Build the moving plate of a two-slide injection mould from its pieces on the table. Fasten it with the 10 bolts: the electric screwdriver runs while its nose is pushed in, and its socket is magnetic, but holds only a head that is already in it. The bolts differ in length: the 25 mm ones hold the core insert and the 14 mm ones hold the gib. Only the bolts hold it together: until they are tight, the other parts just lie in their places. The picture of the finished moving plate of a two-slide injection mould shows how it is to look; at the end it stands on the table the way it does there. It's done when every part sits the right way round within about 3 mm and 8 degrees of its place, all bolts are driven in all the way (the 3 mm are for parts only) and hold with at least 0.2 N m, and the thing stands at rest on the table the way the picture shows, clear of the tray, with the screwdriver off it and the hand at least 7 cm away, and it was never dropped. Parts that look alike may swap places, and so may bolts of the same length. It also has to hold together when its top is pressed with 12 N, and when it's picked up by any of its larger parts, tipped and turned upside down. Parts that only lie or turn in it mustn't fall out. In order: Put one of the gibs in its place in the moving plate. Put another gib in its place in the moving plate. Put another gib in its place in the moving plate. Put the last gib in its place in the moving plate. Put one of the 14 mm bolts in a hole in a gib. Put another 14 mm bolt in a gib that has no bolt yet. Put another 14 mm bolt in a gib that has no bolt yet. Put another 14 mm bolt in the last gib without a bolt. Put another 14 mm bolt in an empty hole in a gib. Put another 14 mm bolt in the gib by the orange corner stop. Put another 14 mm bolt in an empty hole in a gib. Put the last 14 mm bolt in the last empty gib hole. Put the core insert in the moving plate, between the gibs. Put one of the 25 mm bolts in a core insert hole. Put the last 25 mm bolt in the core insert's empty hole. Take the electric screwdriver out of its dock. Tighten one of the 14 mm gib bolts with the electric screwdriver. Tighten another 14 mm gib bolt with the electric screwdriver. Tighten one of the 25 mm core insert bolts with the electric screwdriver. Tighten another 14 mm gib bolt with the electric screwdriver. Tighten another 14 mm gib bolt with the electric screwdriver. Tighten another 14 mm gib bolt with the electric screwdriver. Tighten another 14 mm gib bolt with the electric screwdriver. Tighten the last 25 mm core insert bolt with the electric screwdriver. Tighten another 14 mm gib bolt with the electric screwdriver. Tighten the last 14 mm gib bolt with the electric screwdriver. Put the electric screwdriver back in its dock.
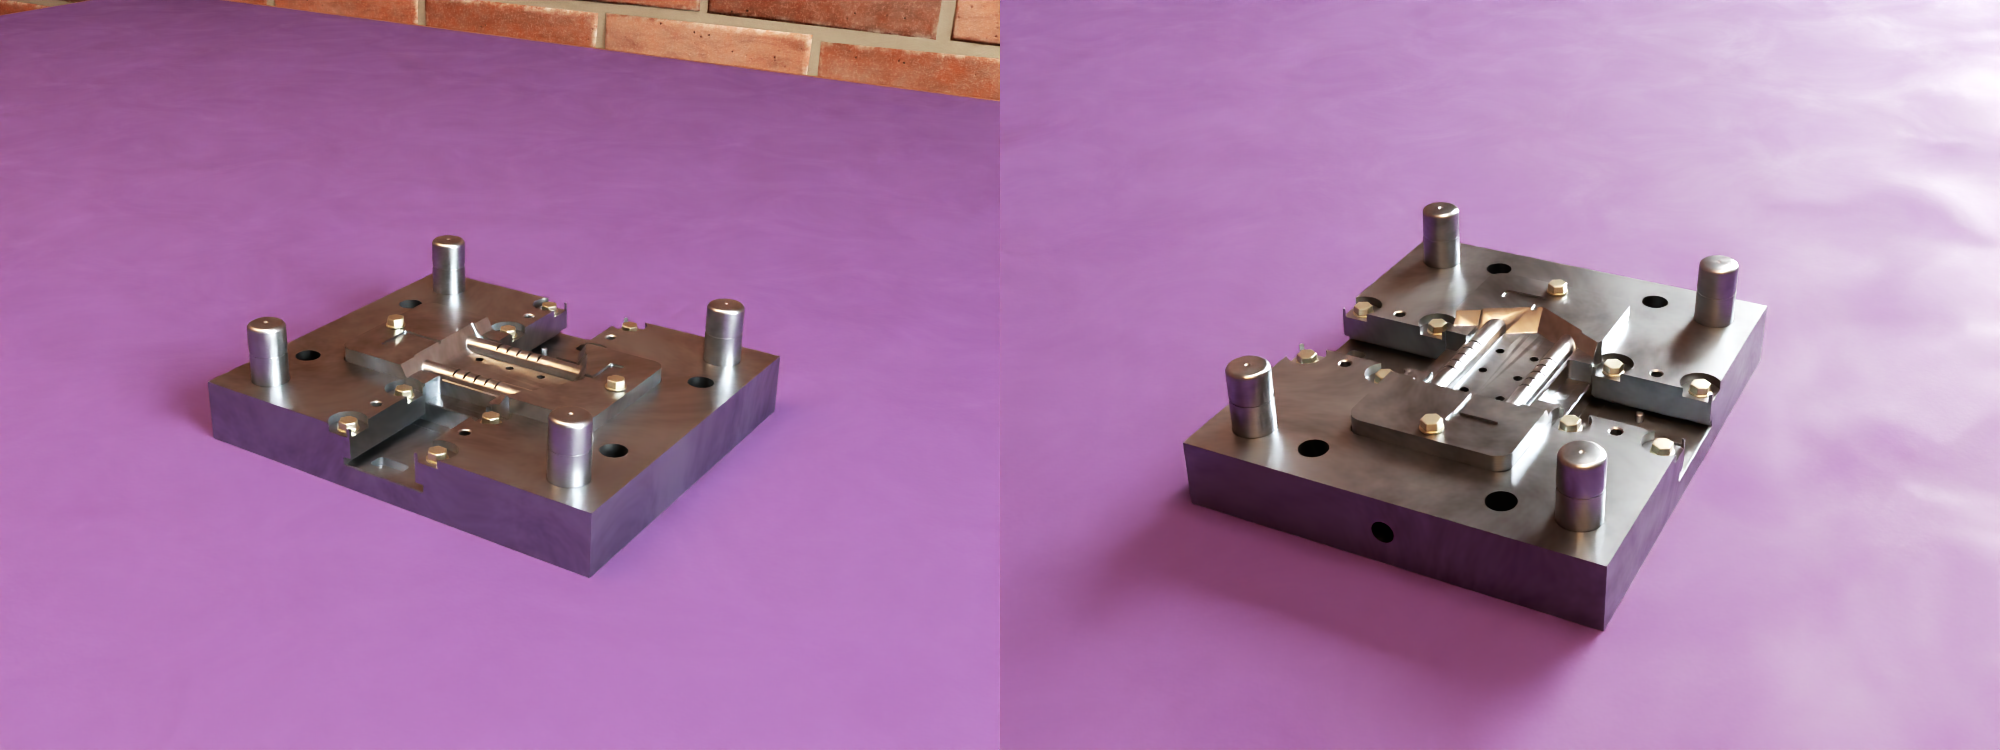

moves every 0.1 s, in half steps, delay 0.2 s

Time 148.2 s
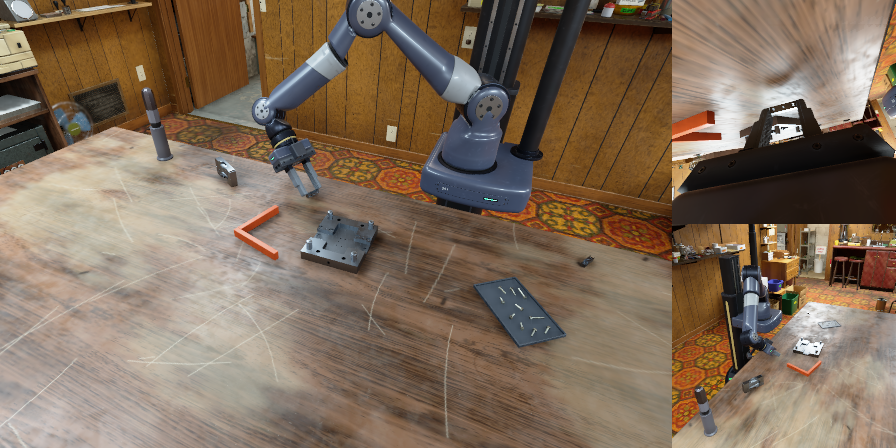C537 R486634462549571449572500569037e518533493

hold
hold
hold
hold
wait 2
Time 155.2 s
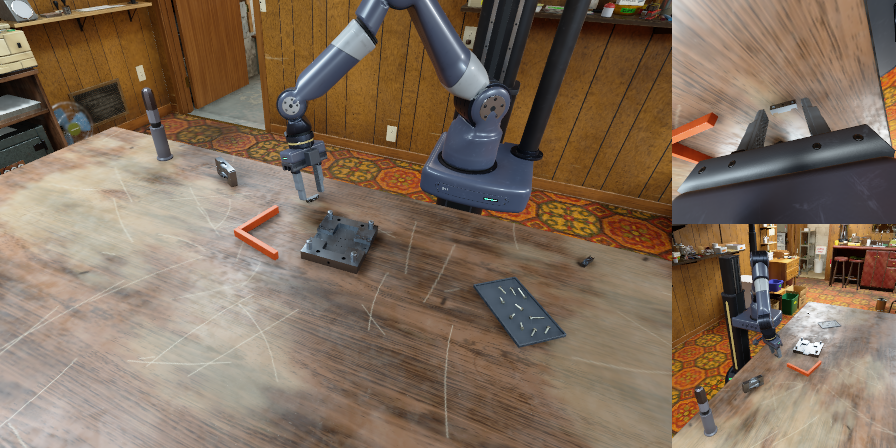C537 R486636461517597482573500569050e533517483

R500500498527500525500
R500498500527502525500
R502498500527502523500
R502500500527500523500
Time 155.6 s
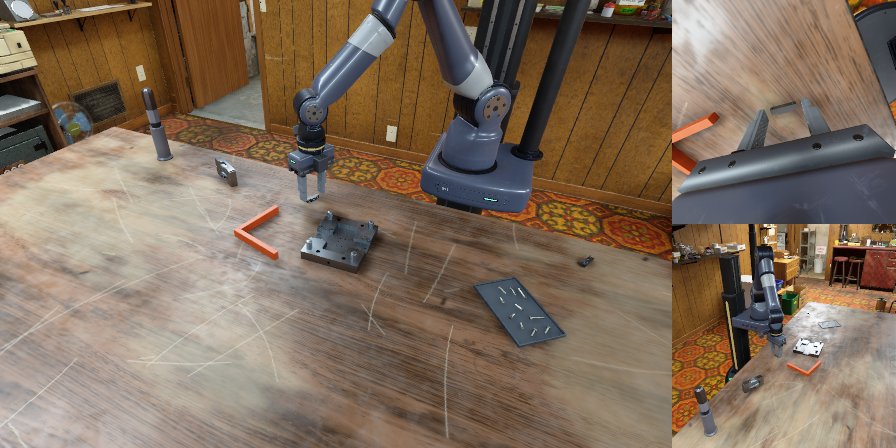C537 R486636461498600502572500569050e539513477

R502500500527500525500
R502498502525500525500
R502498500525500523500
R500500500527500523500
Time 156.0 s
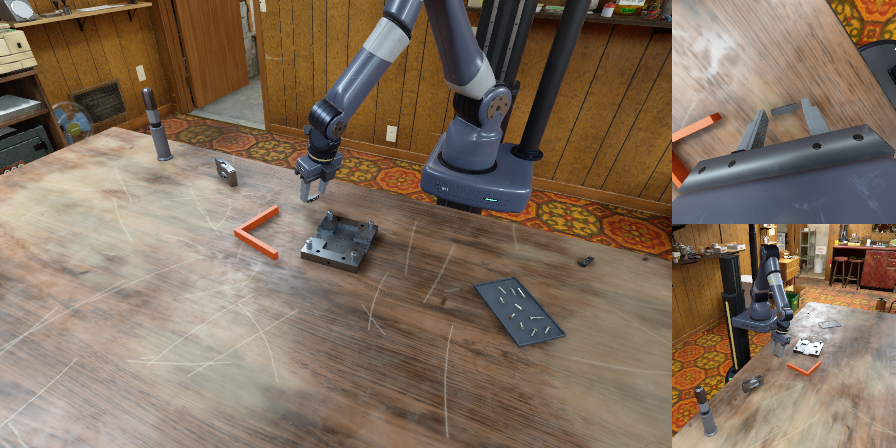C537 R486636461480595522573500568050e543512470

R500500500527500525500
R500500500525500525500
R500500500523500523500
R500498500519500517500
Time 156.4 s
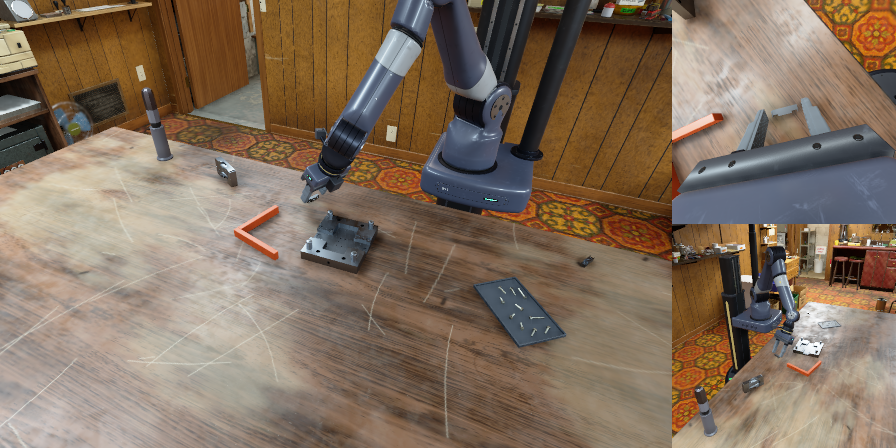C537 R486636461463584540573499569050e544514462

R502498500513500511500
R502498500508500508500
hold
hold
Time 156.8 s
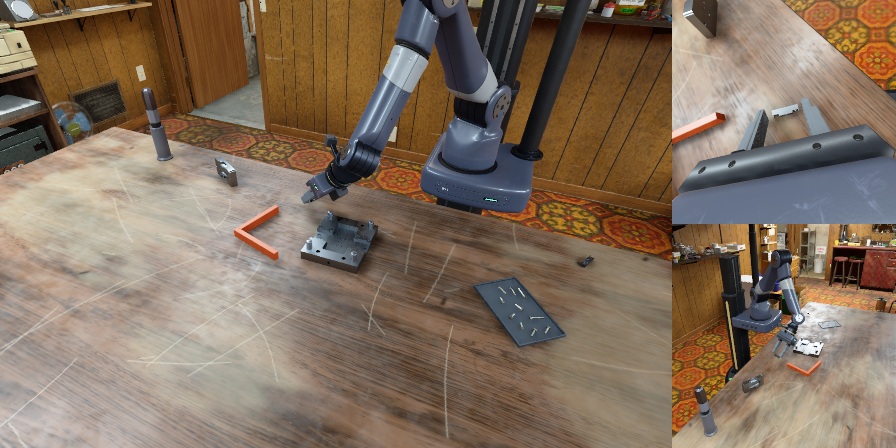C537 R486636461452572550573500569050e544518455

hold
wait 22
R500502502
R500504502
R500506502
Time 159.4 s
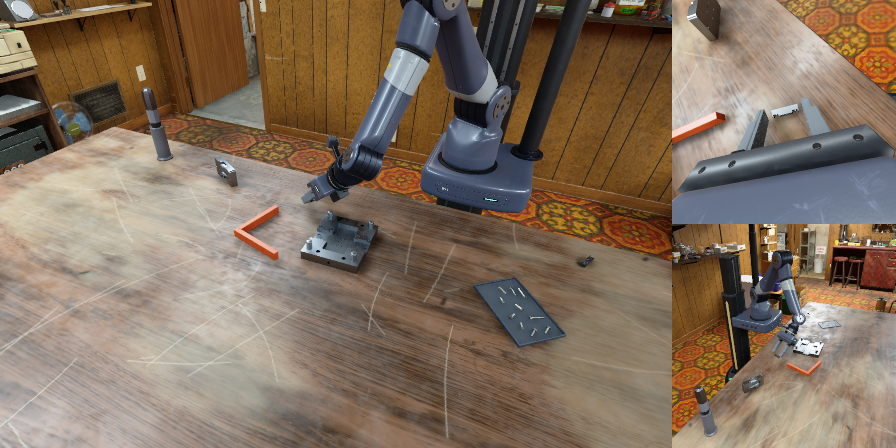C537 R486636461451571552573500569050e544519454

hold
R500502500
R500500500500502500460
R500500502500502500460
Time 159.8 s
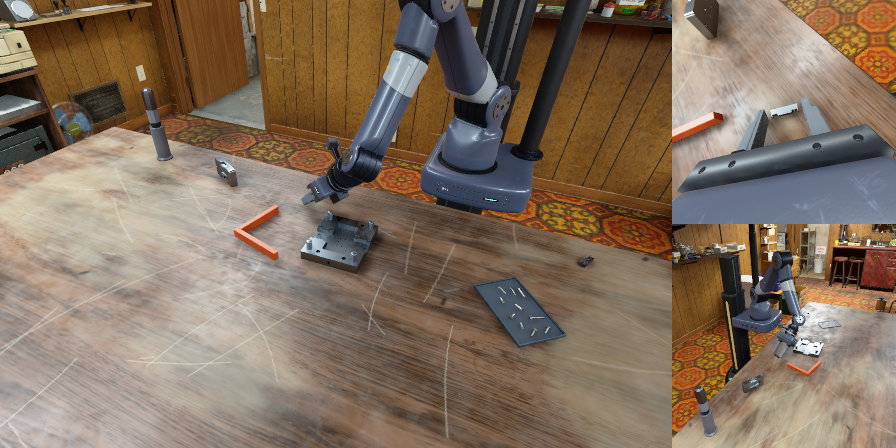C537 R486637461451571552573500569050e543519454

R500500502500500500460
R500500500500500500461
hold
hold
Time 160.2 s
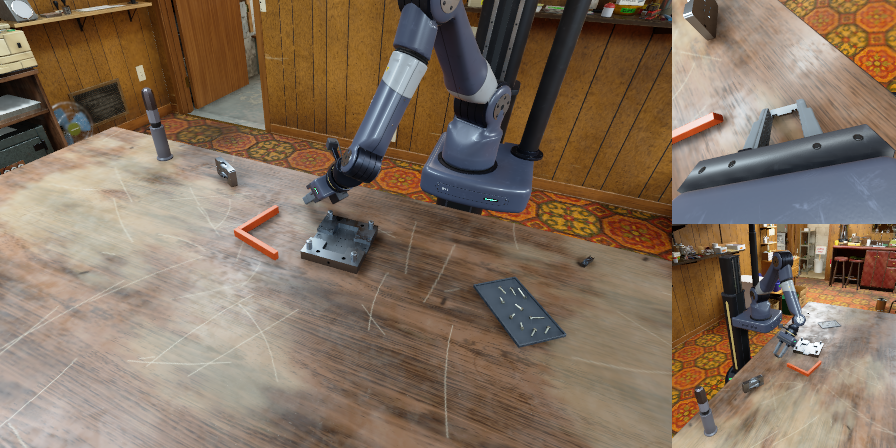C537 R486637461452570552573500568038e543520454

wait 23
R502498502
R500494502
R500490500498500500500
R500482498496502498500
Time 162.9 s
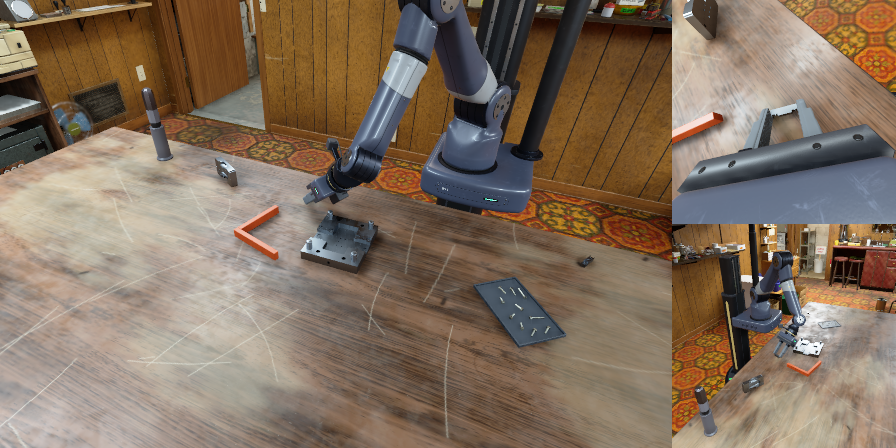C537 R486637461452570552573499568037e543520454

R502474494494504496500
R502470490490510492500
R503470484485514489500
R505476480479518487500
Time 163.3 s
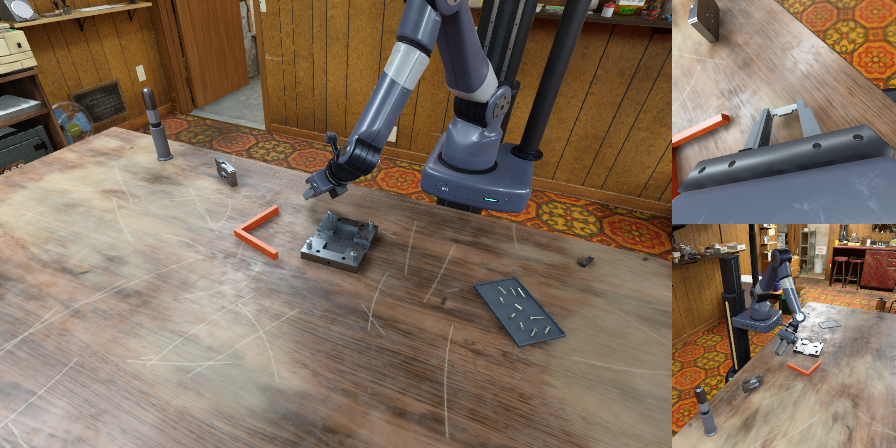C537 R486633460455573551575500566037e545517456

R505480474475520487500
R505484472473520485500
R507486472473520485500
R507486472471520487500
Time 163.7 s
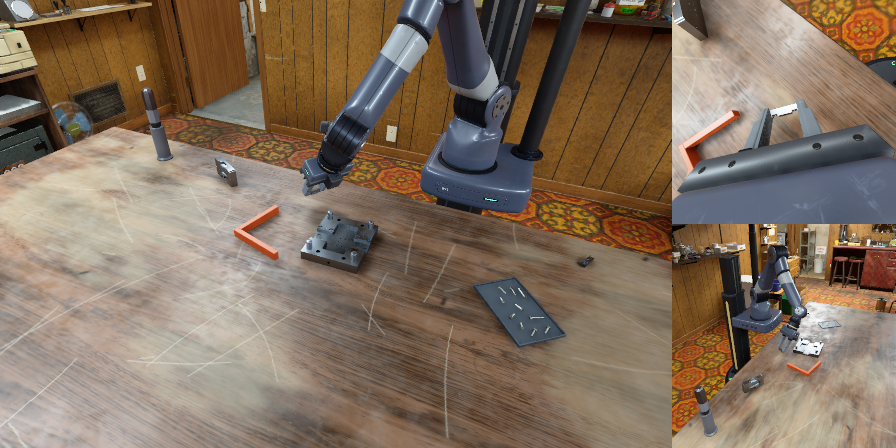C537 R487628454469585543583502555037e548512460

R505488470471520489500
R505490472472520491500
R505490472472520491500
R503490470470520493500
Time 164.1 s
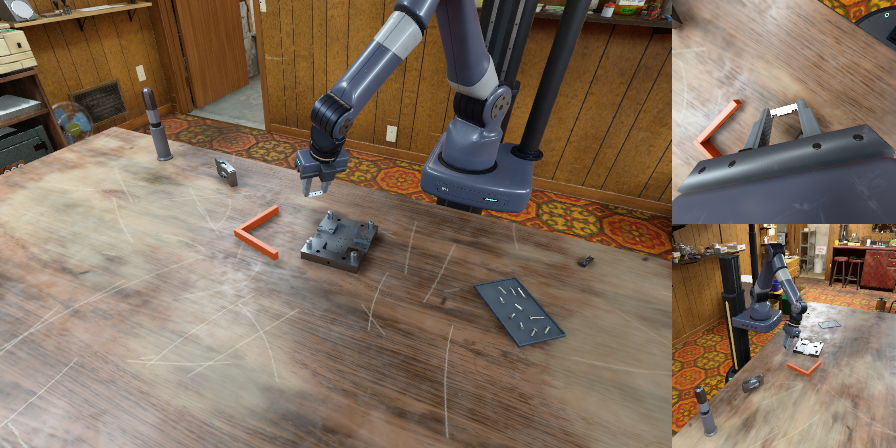C537 R488625448483595528591504541037e548510464

R503492470470520493500
R505494472470520493500
R507496472468520495500
R507498470468520497500
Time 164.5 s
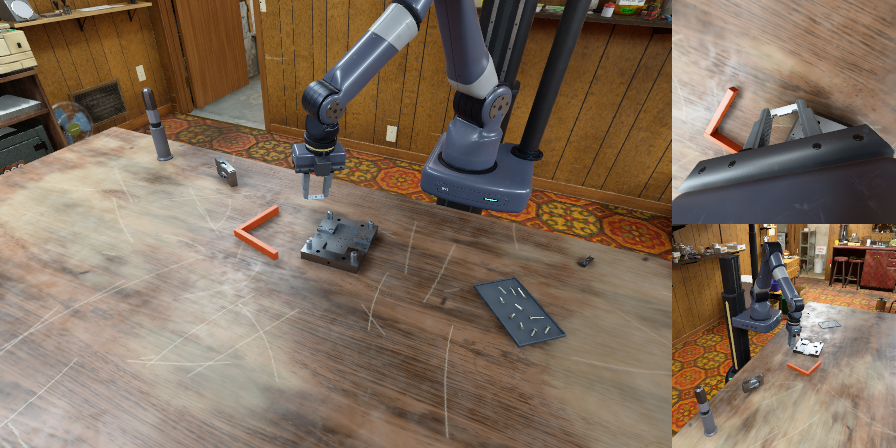C537 R489623441492599508597506525037e549509468

R505498472470520499500
R505498472470518501500
R505498472468518501500
R505500472468518501500
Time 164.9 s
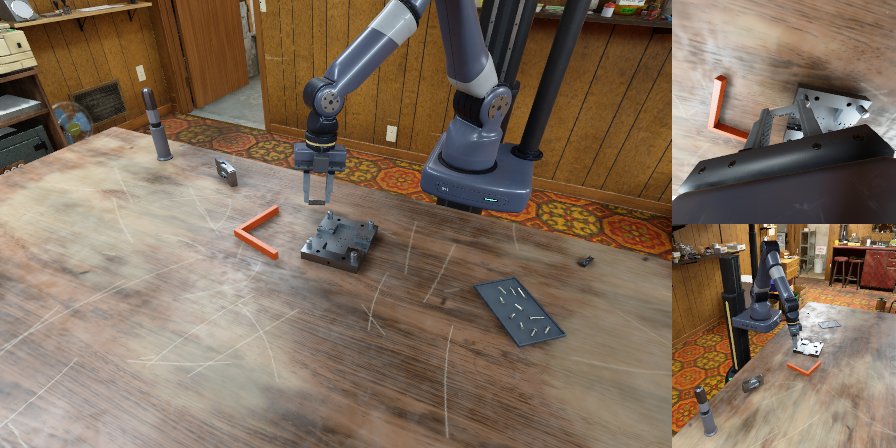C537 R490623435493599486599508509037e549507471

R505500470468520503500
R507502470470518505500
R507502472472516505500
R505502474474516507500
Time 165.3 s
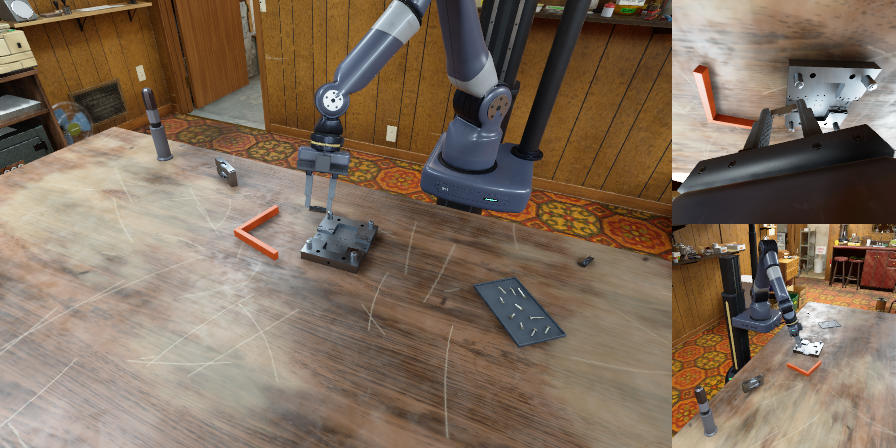C537 R492623428488593464599510492037e550506473

R503504478478514507500
R503504480480512505500
R503504482482512505500
R505504484484510507500
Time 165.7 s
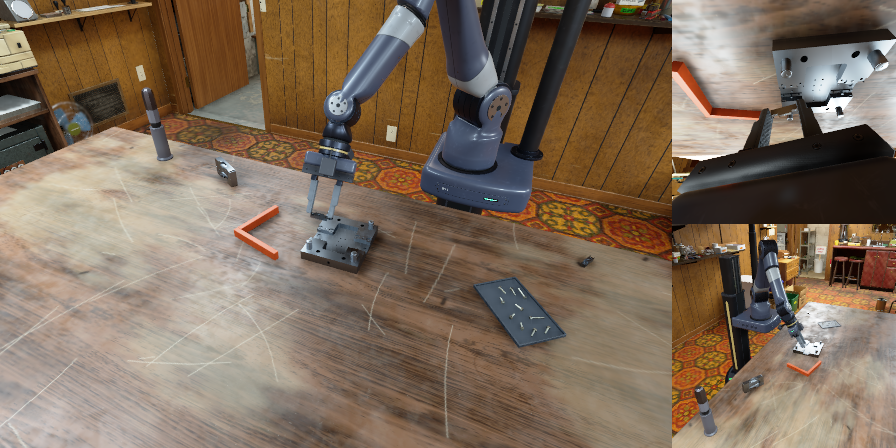C537 R492624422479584450597512479037e550506473

R505504484484508507500
R503504484484508505500
R503506486486508505500
R501510488488508507500
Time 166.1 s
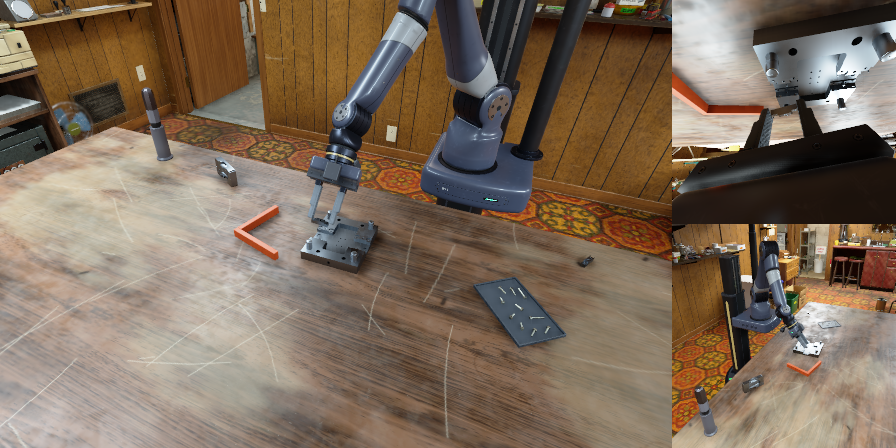C537 R493626419472577442595513471037e548507472

R500514490490506506500
R500516494494504504500
R500516498
R502514500498502500500
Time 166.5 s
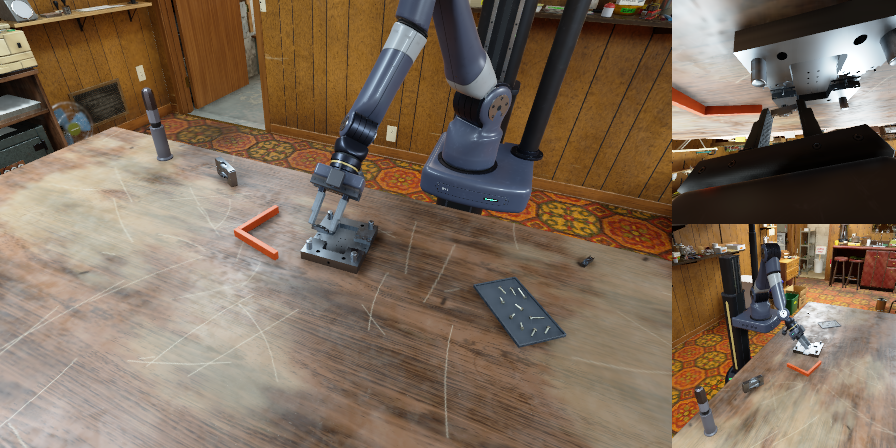C537 R493628416466571438592514465037e546510469

R502508502
R502504502
hold
hold
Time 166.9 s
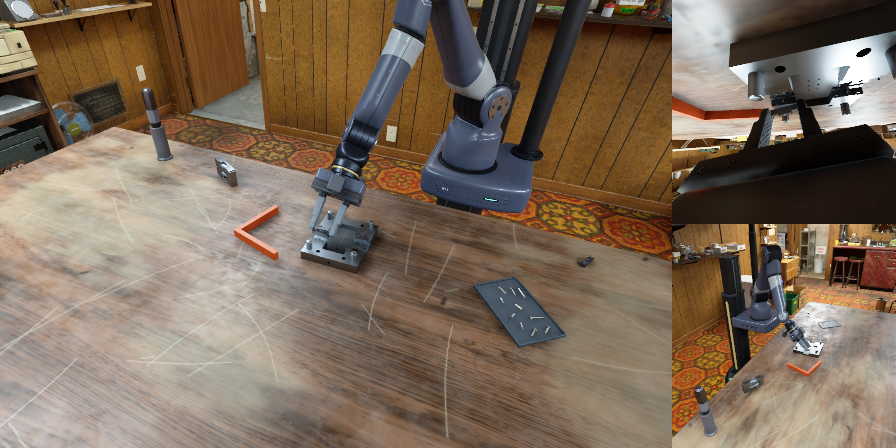C537 R494631416465570438592514464037e543512468

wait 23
R500502500
R500506500500498500500
R500508502
R500508502
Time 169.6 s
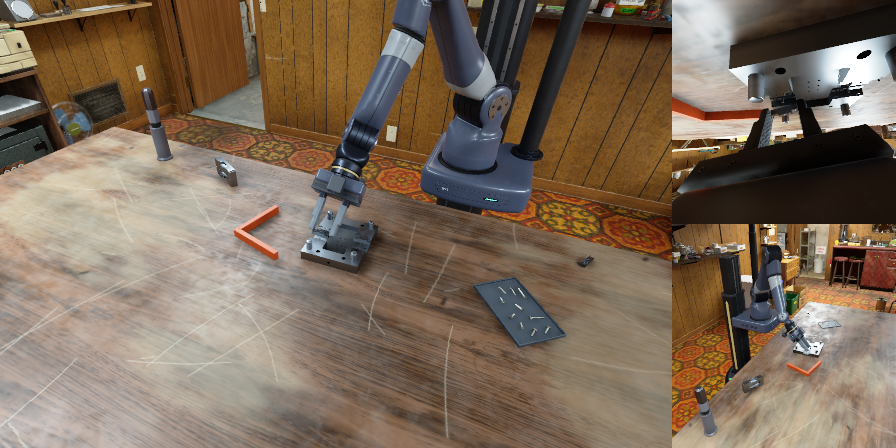C537 R494631416465570438592514464037e543513468

R500506498
R500504496
R500504498
R498502500
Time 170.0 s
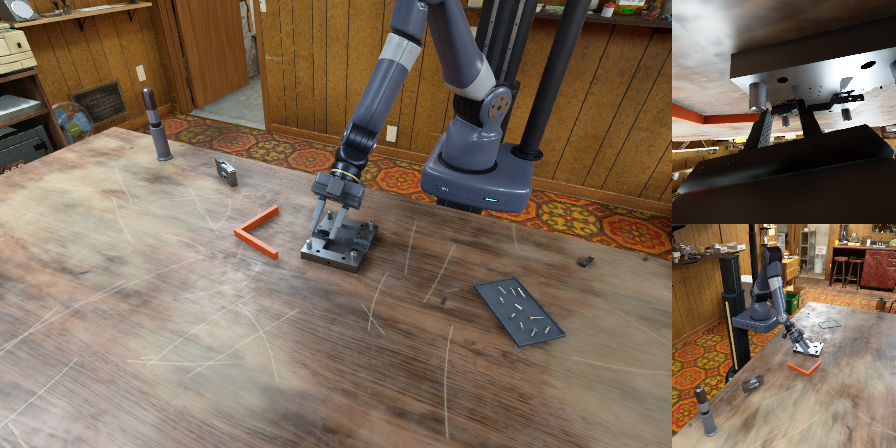C537 R493633416465570438592514464037e541514467

R498502500
R496502500
hold
R494504502500500496500
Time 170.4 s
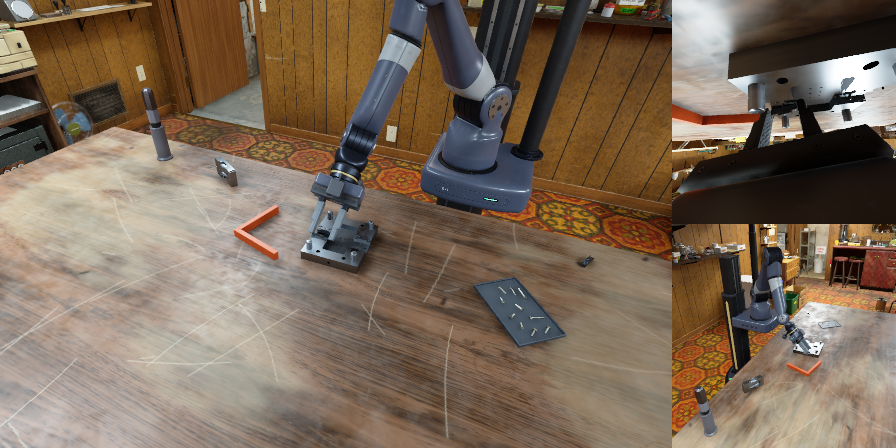C537 R493634416465570437592514465037e541514467

R496500500498500492500
R498500502493500488500
R498500500493500486500
R498502500495502486500
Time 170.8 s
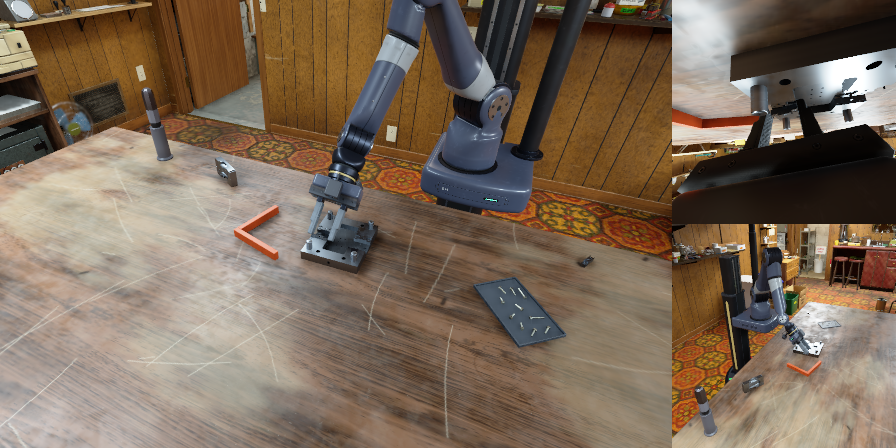C537 R493634416468571437593510465037e540515467

R500500500496502492500
hold
R500500500500500500500
hold
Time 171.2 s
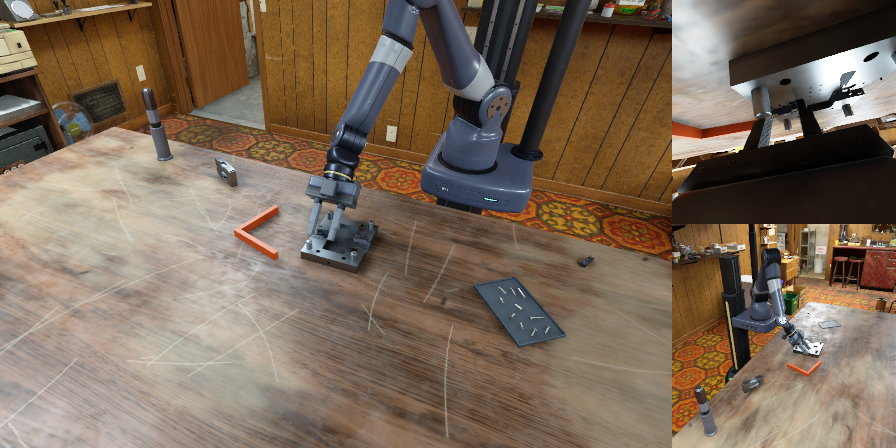C537 R493635416474571434593501464037e538516469

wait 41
R500500502
hold
R500502500500500500515
R500502500500500500509
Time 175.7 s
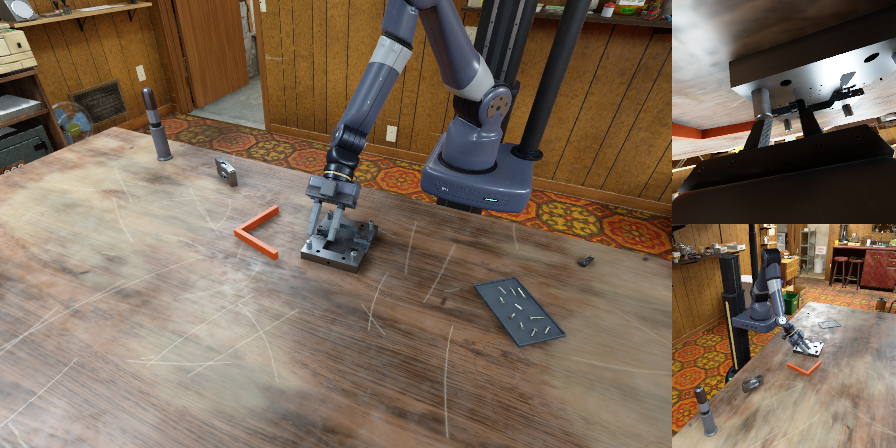C537 R493635416475571434593500464037e538516469

hold
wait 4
R502498500
R502494500
R504484502
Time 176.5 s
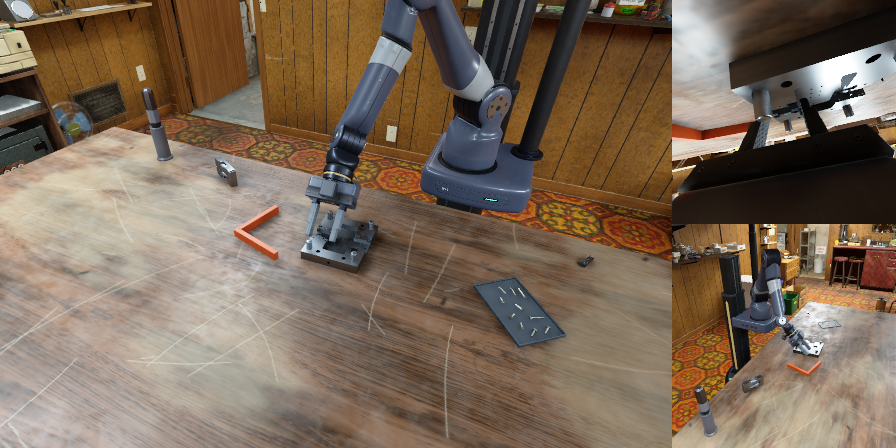C537 R493635416475571434593500464046e538516469

R510476502502498500500
R524468499504496498500
R544464496506492498500
R568466495510486498500
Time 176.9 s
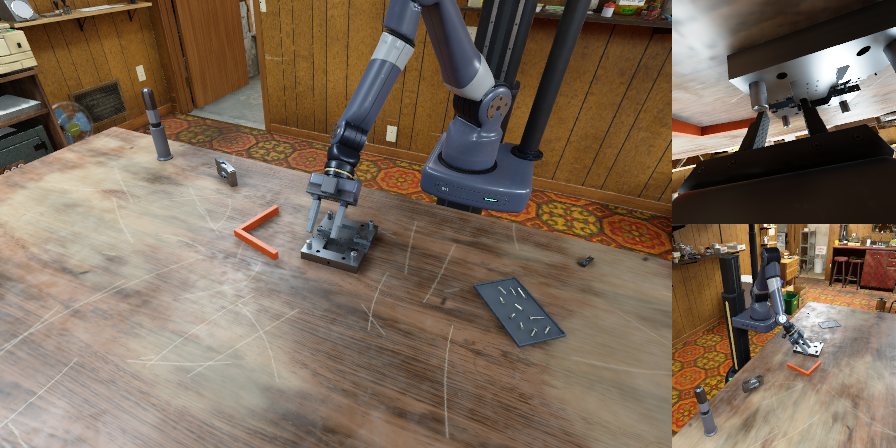C537 R494632416475571434594501465046e540514470

R588474492512482495500
R600480489514478495500
R604484489516476495500
R604486491516478495500
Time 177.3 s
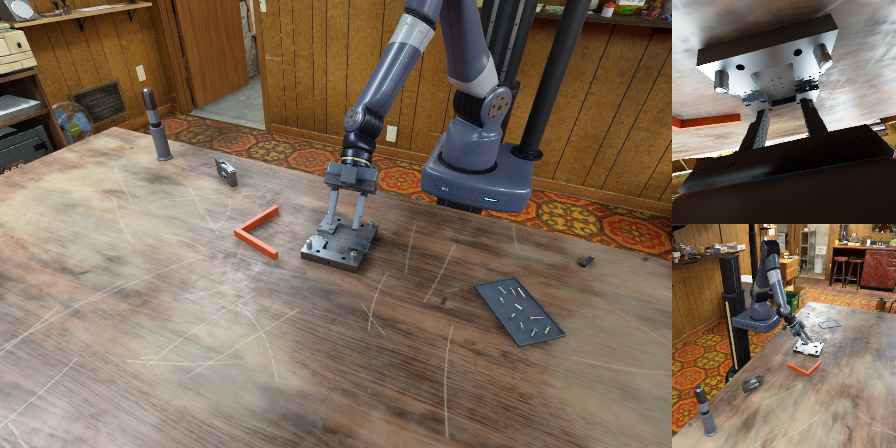C537 R508625415483576437597500474046e552506471

R606488491516478497505
R608490491518476497500
R608494491518476497500
R608494489516478499500
